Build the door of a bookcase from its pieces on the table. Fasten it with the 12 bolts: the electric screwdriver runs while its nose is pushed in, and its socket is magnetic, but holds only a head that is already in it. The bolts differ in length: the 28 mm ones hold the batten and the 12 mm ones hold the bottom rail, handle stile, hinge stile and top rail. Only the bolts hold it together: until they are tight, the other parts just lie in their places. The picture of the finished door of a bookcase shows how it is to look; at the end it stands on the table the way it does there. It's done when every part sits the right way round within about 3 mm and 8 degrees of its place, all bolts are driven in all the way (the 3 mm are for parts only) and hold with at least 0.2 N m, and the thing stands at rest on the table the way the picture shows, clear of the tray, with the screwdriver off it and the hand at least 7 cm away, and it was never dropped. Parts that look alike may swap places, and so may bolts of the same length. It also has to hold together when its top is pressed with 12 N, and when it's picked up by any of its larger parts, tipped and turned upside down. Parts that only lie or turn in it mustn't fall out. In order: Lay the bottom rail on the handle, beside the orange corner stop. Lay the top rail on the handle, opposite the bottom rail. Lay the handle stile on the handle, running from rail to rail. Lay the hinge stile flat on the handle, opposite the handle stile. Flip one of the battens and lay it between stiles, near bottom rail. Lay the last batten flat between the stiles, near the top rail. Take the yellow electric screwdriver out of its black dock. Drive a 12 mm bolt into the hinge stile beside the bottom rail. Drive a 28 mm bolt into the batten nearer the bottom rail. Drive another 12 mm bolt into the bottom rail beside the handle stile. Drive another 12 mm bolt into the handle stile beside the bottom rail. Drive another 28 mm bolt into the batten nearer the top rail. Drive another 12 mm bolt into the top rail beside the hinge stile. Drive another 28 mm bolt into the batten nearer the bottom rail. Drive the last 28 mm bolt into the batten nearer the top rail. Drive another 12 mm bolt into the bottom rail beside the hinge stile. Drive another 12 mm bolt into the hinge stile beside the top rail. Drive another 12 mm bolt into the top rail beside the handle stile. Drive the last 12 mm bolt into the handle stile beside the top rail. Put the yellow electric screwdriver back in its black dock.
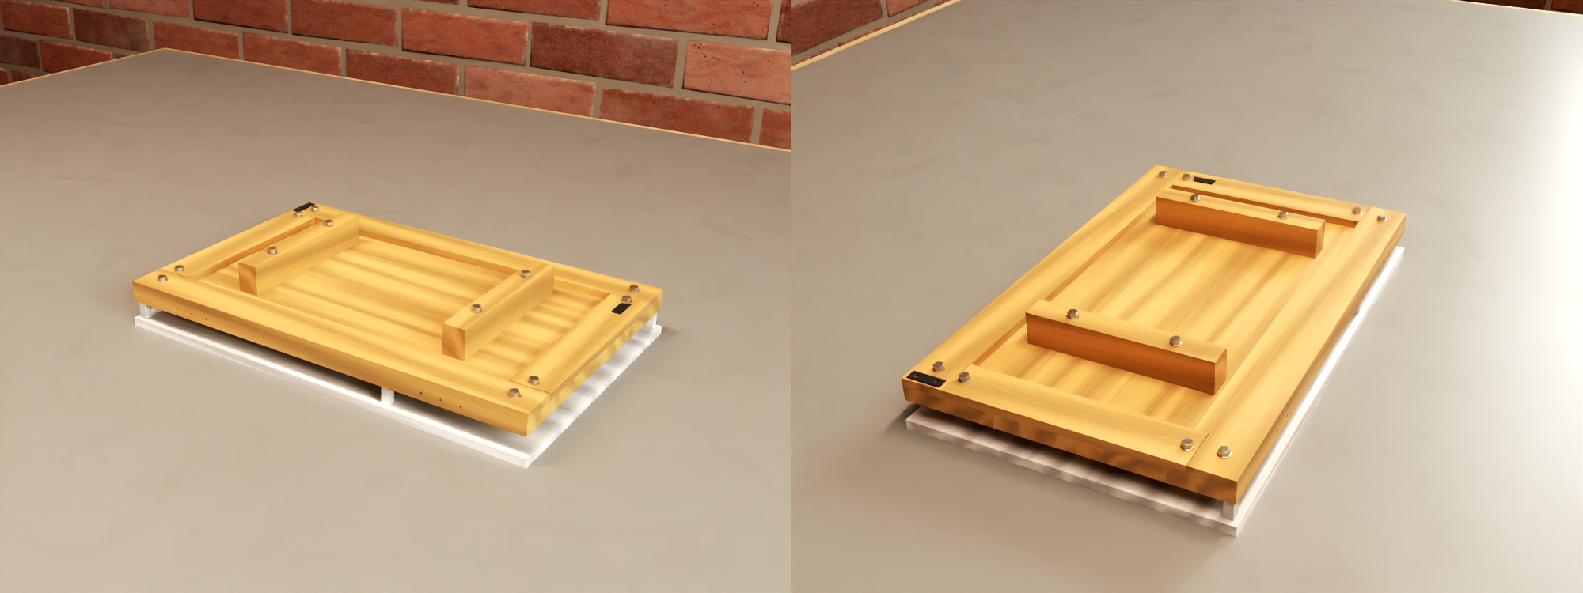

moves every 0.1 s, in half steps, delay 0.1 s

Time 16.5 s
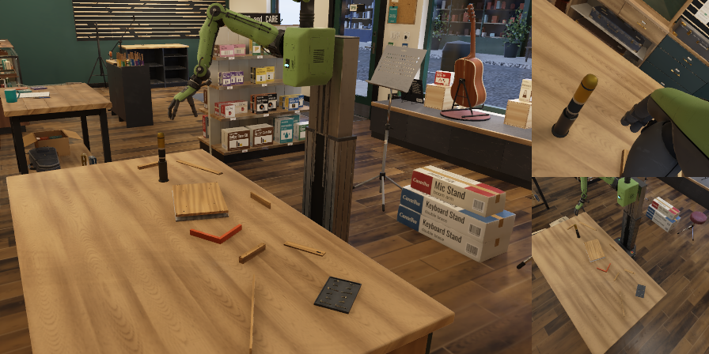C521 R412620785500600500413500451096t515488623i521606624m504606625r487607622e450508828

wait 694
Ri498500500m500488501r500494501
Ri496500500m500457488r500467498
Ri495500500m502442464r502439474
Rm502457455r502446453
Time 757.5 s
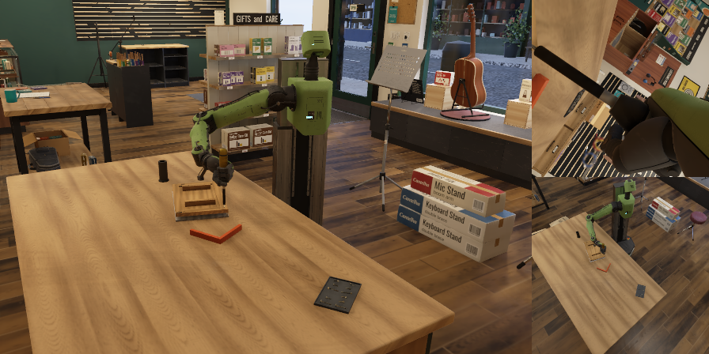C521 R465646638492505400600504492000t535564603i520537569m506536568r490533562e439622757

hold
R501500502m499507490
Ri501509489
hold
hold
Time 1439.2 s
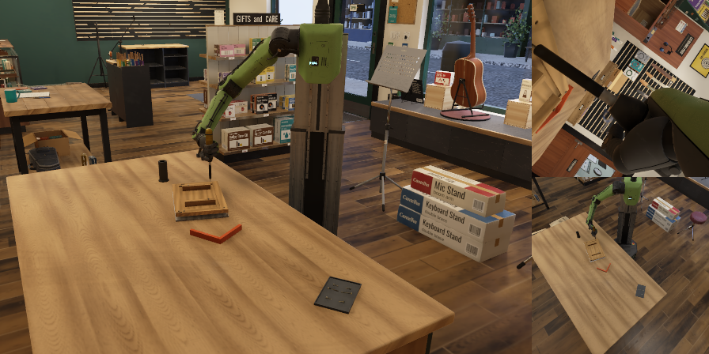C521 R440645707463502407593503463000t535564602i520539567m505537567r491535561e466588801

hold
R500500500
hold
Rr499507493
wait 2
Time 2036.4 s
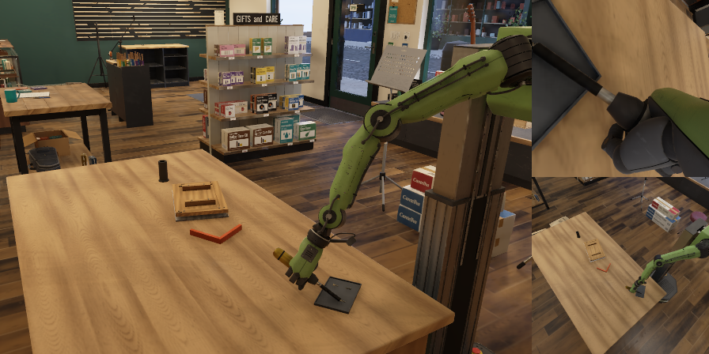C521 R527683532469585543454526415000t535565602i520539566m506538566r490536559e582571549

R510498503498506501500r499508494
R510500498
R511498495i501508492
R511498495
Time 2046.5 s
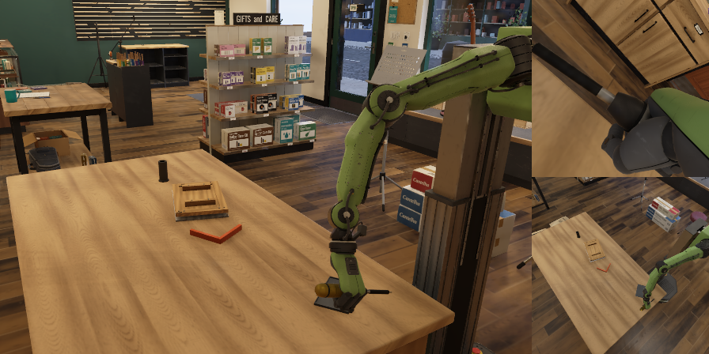C521 R548666476466594507544522413000t535565602i520539566m505538566r490536560e575555525

R544482443488466496500
R546482444486466497500
R545480447483466496500
R544480449483466496500
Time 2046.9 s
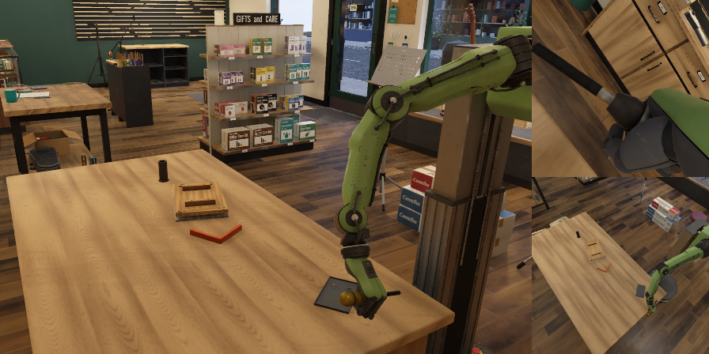C521 R557663463469595490565513425000t535565602i520539566m505538566r491536560e576556521

R546480453483468496500
R546480453481468497500
R546478453480470498500
R545478458478470498500
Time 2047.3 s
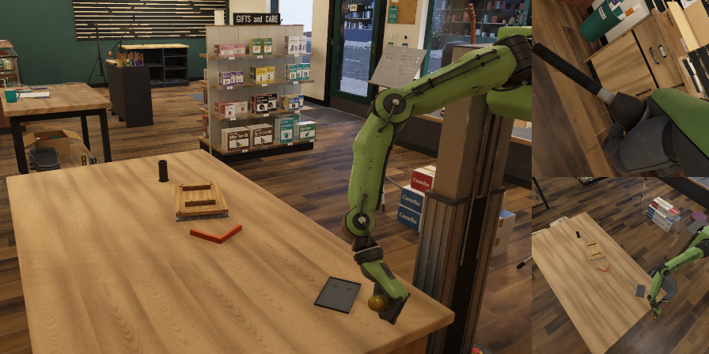C521 R566659452476593472581503442000t535565602i520539566m505538566r491536560e577557518

R546478459478470498500
R547478461476472499500
R547478461474474500500
R547478461474474500500
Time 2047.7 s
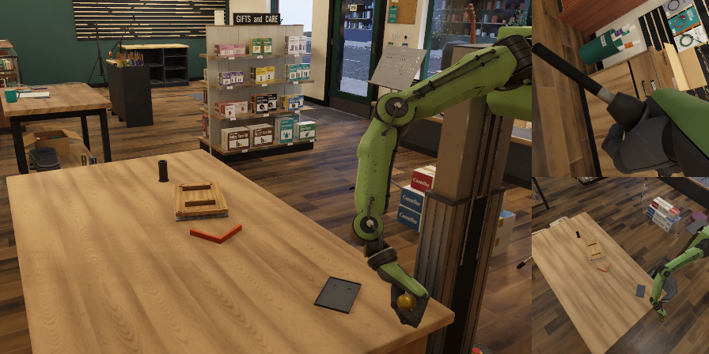C521 R576655443485587453592495461000t535565602i520539566m505538566r491536560e579560517

R546478464472476501500
R546478466470478501500r499507493
R545478467471478503500
R545478467469480504500
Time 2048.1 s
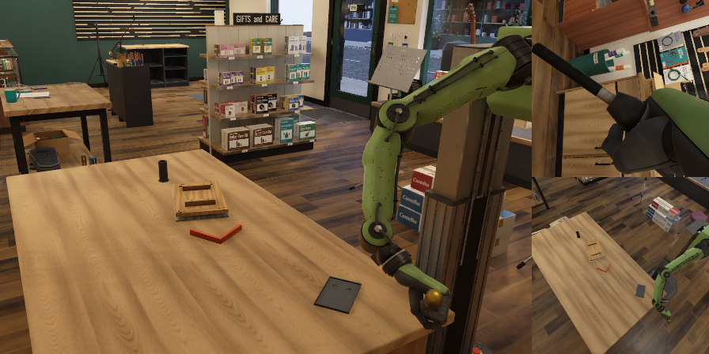C521 R586650434494576435597490479000t535565602i520539566m505538566r490536559e581564516

R544478465469482504500
R544478465467486503500r499508494
R546478464467486503500
R543478463466488506500
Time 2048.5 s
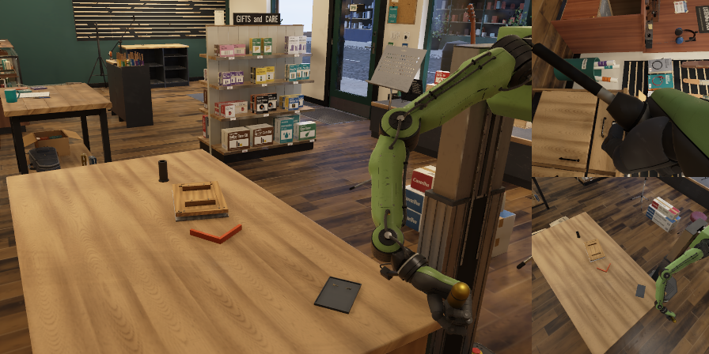C521 R595645426502558419599489495000t535565602i520539566m505538566r490536559e584569515

R542478461466492507500
R543478458466494507500
R545478458466496507500
R546478455464498508500i501508492
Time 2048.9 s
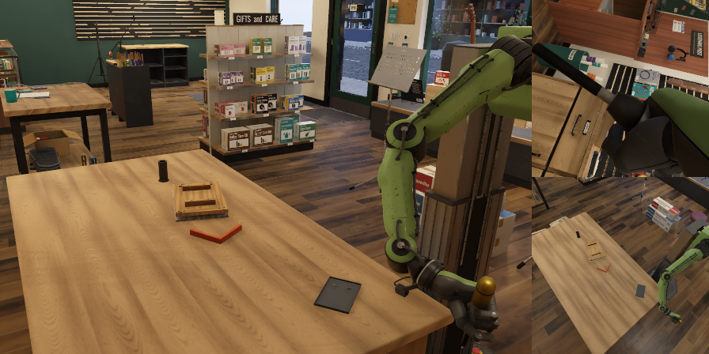C521 R604640417506537407600494503000t535565602i520539566m505538566r490536559e588575514

R543476458466502507500
R541478462471502508500m500508495
R535482468477502507500
R526486474483502505500
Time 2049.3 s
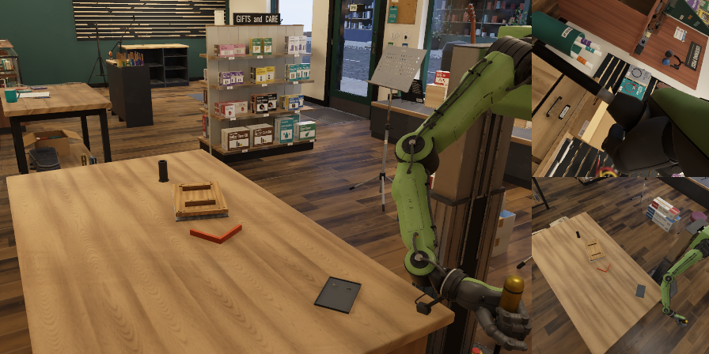C521 R613635408504513401600500504000t535565602i520539566m505538566r490536559e595582511

R515490485490502502500r499508495
hold
hold
Rr500508494
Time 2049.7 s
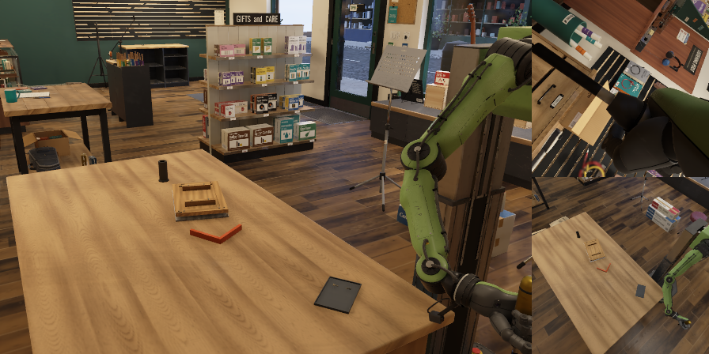C521 R617633404503504400600503503000t535565602i520539566m505538566r490536560e598585509

R501498502503500501500
hold
hold
B498500500
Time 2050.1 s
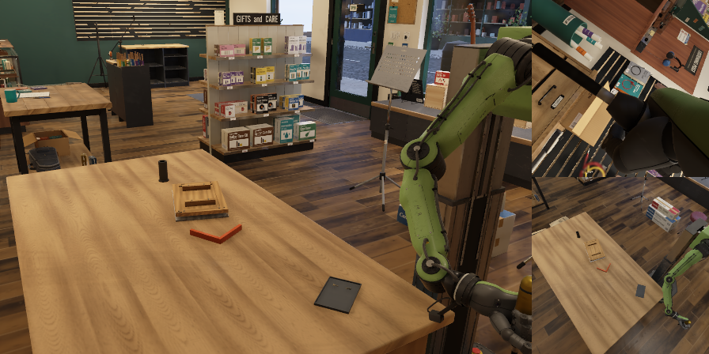C521 R617633404503505400600504503000t535565602i520539566m506538566r491536560e598585510

B494500500
B490500500
Rm500508494 B486500500
B482500500
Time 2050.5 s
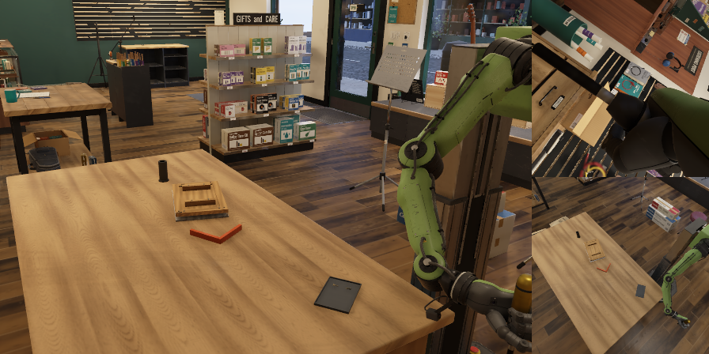C521 R616633406503505400600504503000t535565602i520539566m506538566r491536560e597585511

B478500500
Ri500508491 B475500500
B472500500
B468500500
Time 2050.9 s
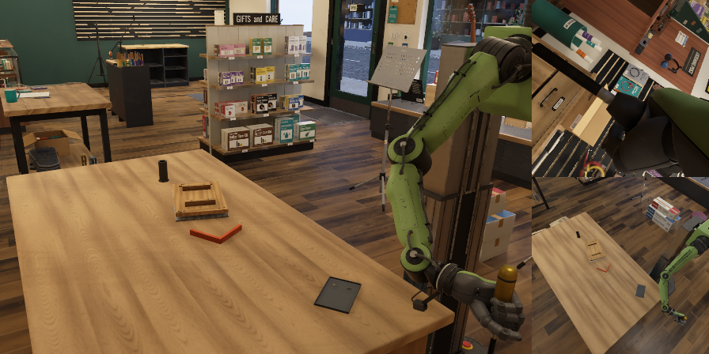C521 R611633415503505400600504503000t535565602i520539566m506538566r491536560e592585519

Rr499507494 B464500500
B461500500
B457500500
Ri501508491 B454500500
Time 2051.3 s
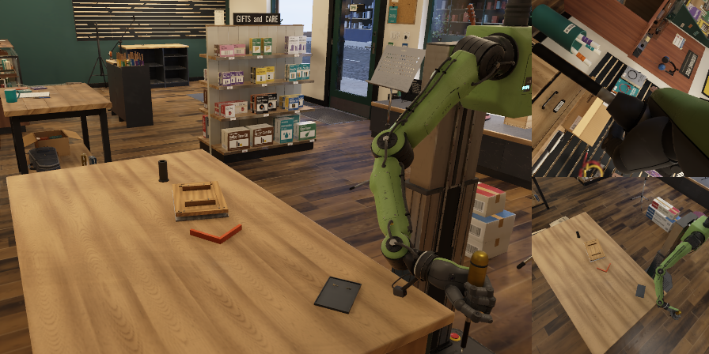C521 R603633428503505400600504503000t535565602i520539566m506538566r490536560e585585532

B451500499
B448500499
B445500500
B442500500
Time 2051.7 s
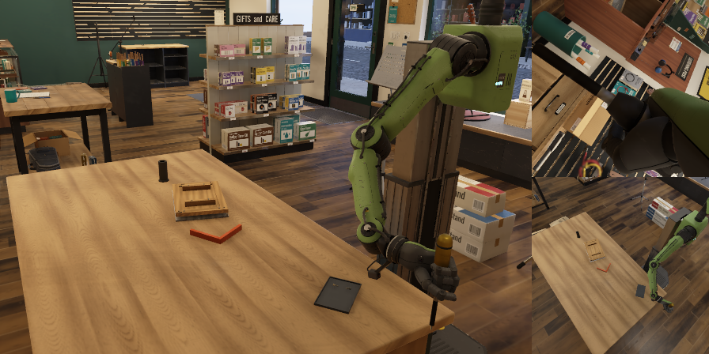C521 R593633446503505400600504503000t535565602i520539566m506538566r490536560e575585549

B440500500
B438500500
B435500500
B433500500
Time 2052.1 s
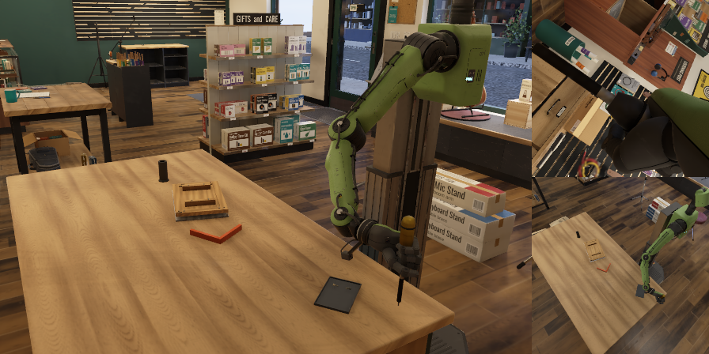C521 R581633468503505400600504503000t535565602i520539566m506538566r490536560e563585571

B431500500
B429500500
B427500499
R498498501 B426500499
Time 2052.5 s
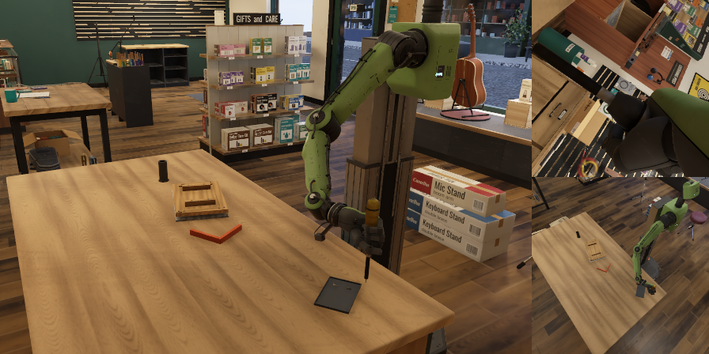C521 R566633494503505400600504503000t535565602i520539566m506538566r490536560e549585596

B425500500
R503498501 B423500500
R503498501 B422500500
B421500500
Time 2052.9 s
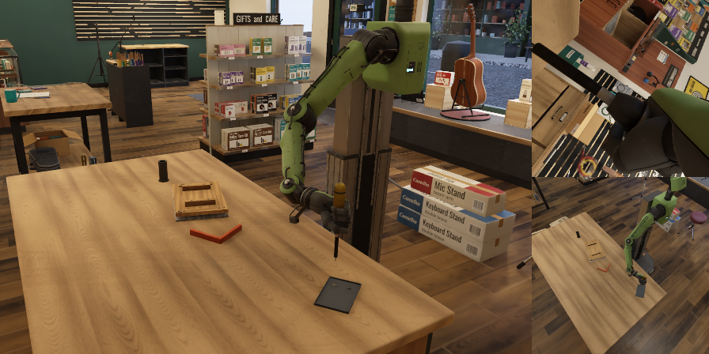C521 R551633521503505400600504503000t535565602i520539566m506538566r490536560e534585624

B421500500
B420500499
B420500499
B420500500
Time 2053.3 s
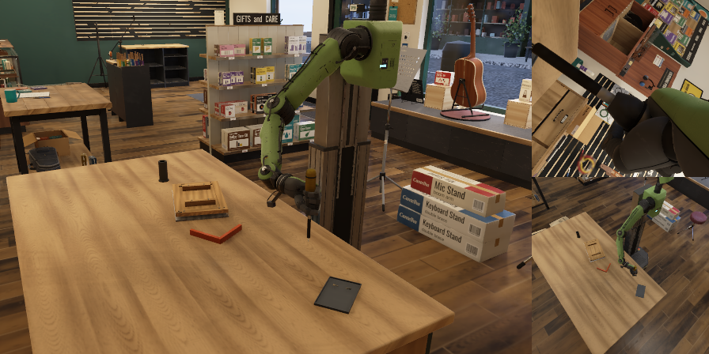C521 R534633550502505400600504503000t535565602i520539566m506538566r490536560e518585652

B421500500
B421500500
B420500500
B421500500
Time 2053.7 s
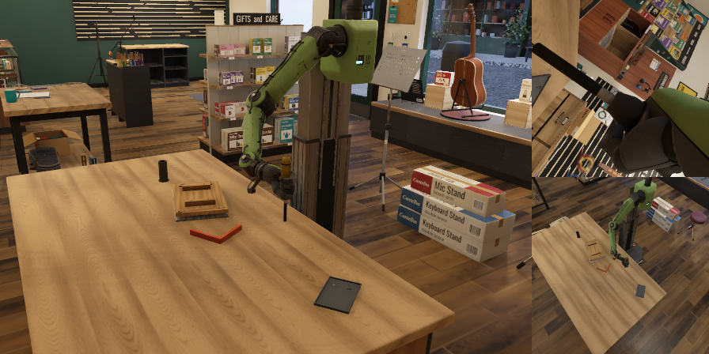C521 R518633579502505400600504503000t535565602i520539566m506538566r490536560e501585682

B423500499
B424500499
Ri501508491 B425500500
B426500500
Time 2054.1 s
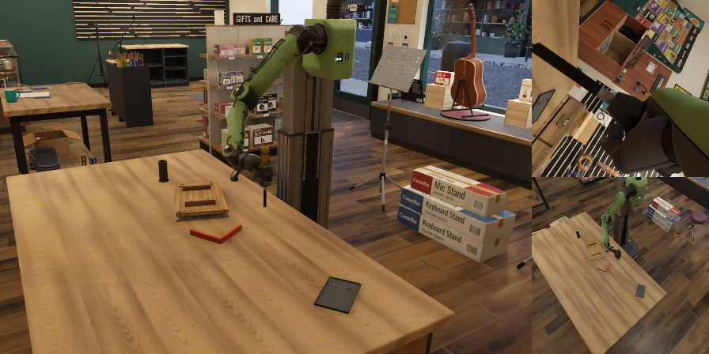C521 R502633608502505400600504502000t535565602i520539566m506538566r490536560e485585710

B428500500
B430500500
B432500500
B434500500
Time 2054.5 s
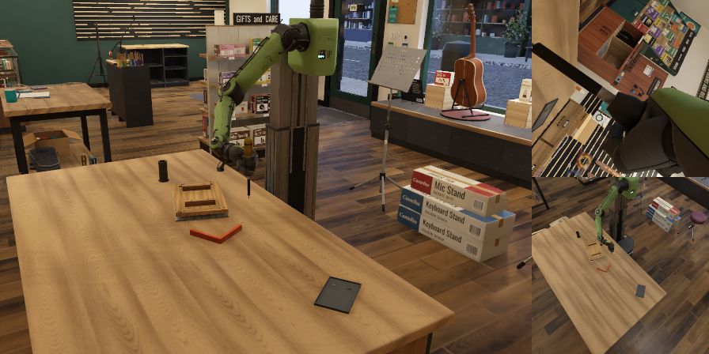C521 R487633634502505400600503502000t535565602i520539566m506538566r490536560e471585736

Rm499508494 B436500499
B438500499
B441500500
B444500500
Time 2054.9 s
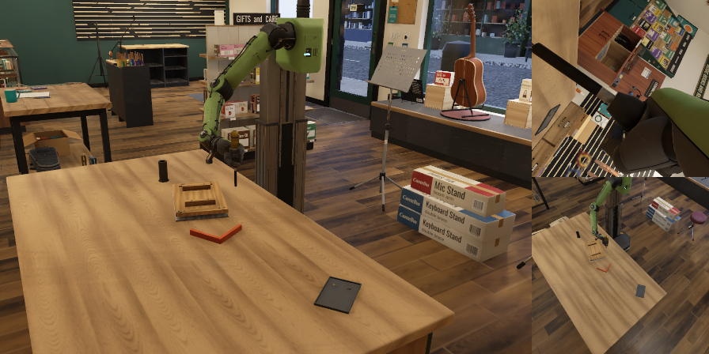C521 R474633657502505400600503502000t535565602i520539566m505538566r490536560e458585760

B447500500
Rm500508494 B450500500
B453500500
B456500500
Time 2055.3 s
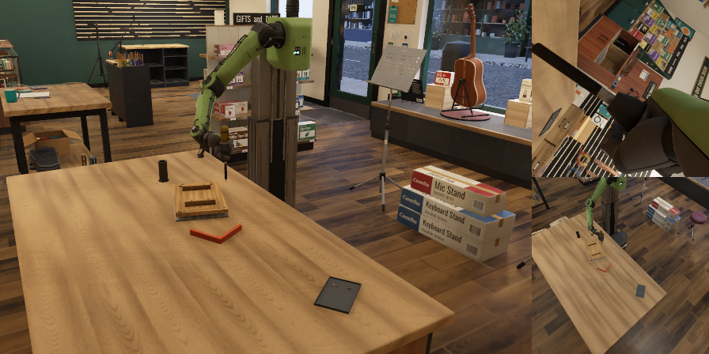C521 R464633676502505400600504502000t535565602i520539566m505538566r490536560e447585780

B459500500
B462500500
B466500500
B469500500
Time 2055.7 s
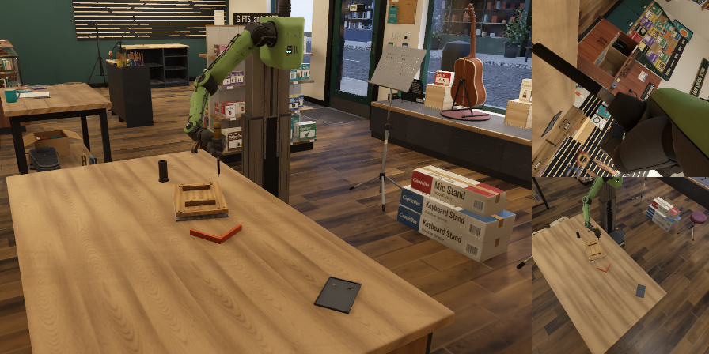C521 R456633691502505400600503502000t535565602i520539566m505538566r490536560e438585795

B473500500
Rm501508494 B477500500
B481500500
B484500500
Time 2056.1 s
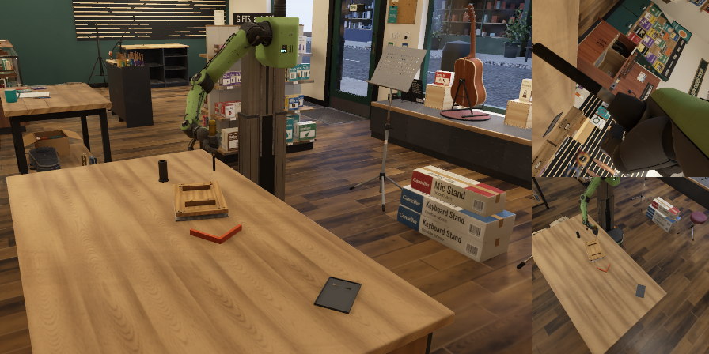C521 R450633701502505400600503502000t535565602i520539566m506538566r490536560e433585805

Rm500508494 B488500500
B492500500
hold
hold
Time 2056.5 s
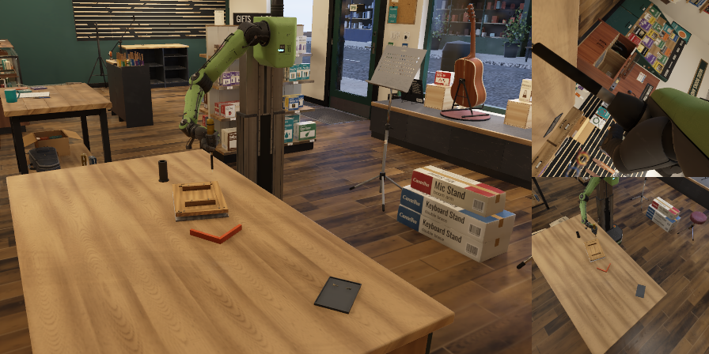C521 R448633705502505400600503502000t535565602i520539566m506538566r490536559e430585810

hold
hold
Rm499508494
hold
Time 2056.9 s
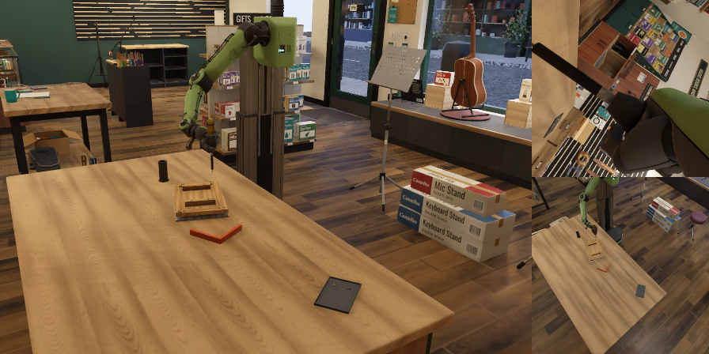C521 R448633704502505400600504502000t535565602i520539566m506538566r490536559e430585810

hold
hold
hold
hold
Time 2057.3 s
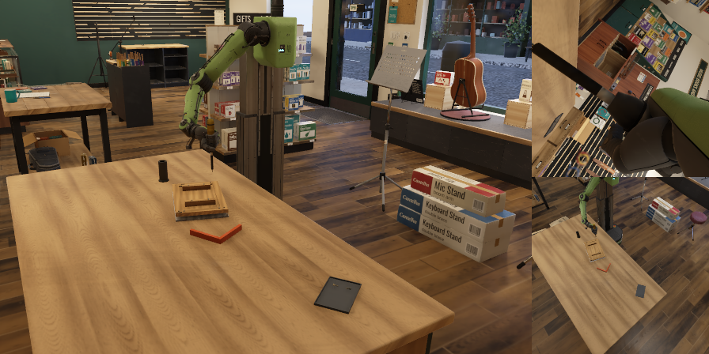C521 R448633704502505400600504502000t535565602i520539566m505538566r490536559e430585810

hold
hold
hold
R501508497500504500500r500508494
R500528494500512500500
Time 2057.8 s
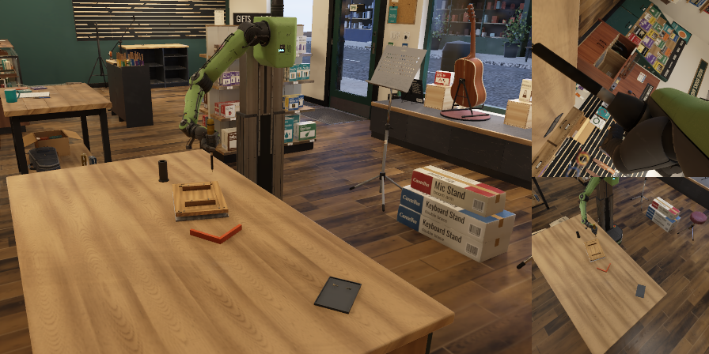C521 R448633704502505400600504502000t535565602i520539566m505538566r490536559e430585810

R503544492500516500500
R508546493500518500500m500508495
R508534494502512499500
R505516496502506499500
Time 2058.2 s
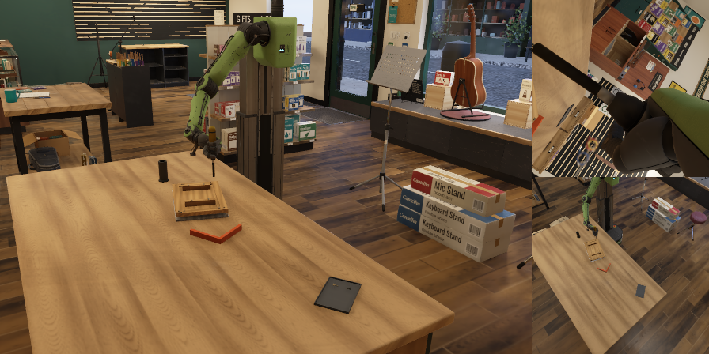C521 R449642703491504400600503491000t535565602i520539566m505538566r491536559e437591809

Rr499508494
hold
hold
R501498502
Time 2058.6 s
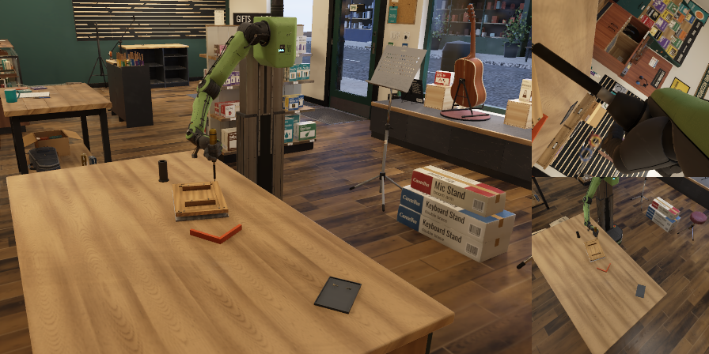C521 R449643702489504401599503490000t535565602i520539566m505538566r490536559e439592808

Rm501508494
hold
hold
Rm500508494
hold
hold
hold
Rm499508494
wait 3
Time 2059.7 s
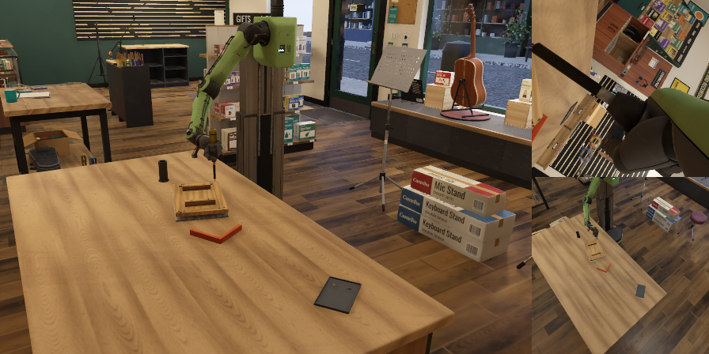C521 R449643703490504401599503490000t535565602i520539566m505538566r490536559e439592809

hold
hold
Rr499508494
hold
hold
hold
hold
Rm500508495
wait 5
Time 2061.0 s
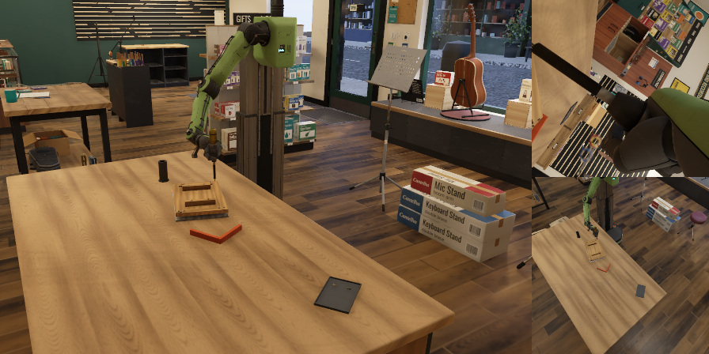C521 R449643703490504401599503490000t535565602i520539566m505538566r490536559e439592809

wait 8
Rm501508494
hold
hold
Rm500508494
hold
hold
